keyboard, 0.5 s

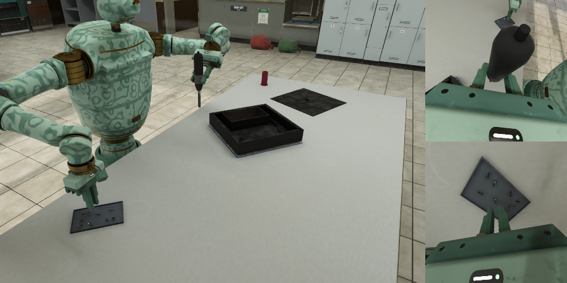R -359 596 669, 0 100 -1, -37 -1 -93, 10. L -54 357 1092, -37 67 -65, -87 0 49, 35. Base. Camera 1407, 0 50 87, 100 0 0

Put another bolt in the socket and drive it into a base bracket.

R> f16 i1 q3 L> x35
